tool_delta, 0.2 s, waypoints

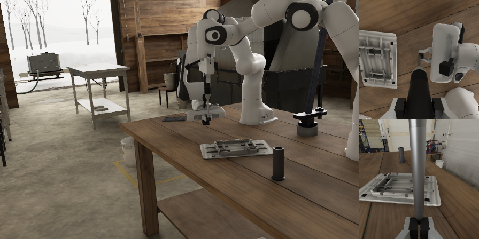R 117 423 1684, 12 12 -98, -99 0 -13, 3. L 119 223 1675, -3 100 -1, -12 1 99, 32. Camera 523, -2 24 97, 100 6 0

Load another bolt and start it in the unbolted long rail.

R502500500500500500498 L499500502500500500469
